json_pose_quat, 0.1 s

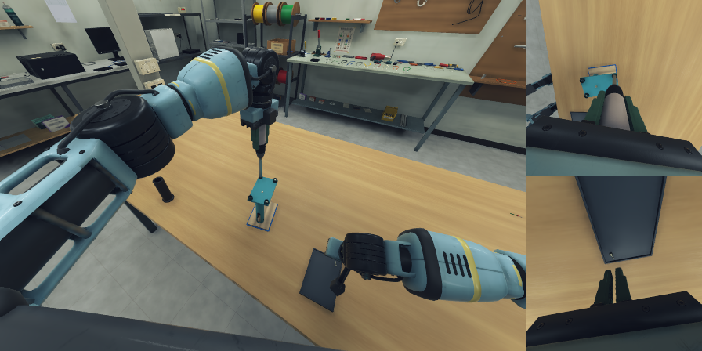R 418 -204 49, 36 -12 -93, 31 95 0, 7. L 639 68 297, 0 0 -100, 84 -54 0, 32. Base. Camera 173 9 601, 72 8 -69, 11 -99 0
{"right": {"position": [0.418, -0.204, 0.049], "rotation": [0.191, 0.156, 0.969, -0.031], "gripper": 0.007}, "left": {"position": [0.639, 0.068, 0.297], "rotation": [0.001, 0.878, 0.478, -0.001], "gripper": 0.032}, "base": [0.000, 0.000, 0.000]}

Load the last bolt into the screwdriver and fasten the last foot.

{"right": {"position": [0.419, -0.204, 0.049], "rotation": [0.190, 0.156, 0.969, -0.031], "gripper": 0.008}, "left": {"position": [0.640, 0.068, 0.288], "rotation": [0.002, 0.878, 0.478, -0.002], "gripper": 0.022}}
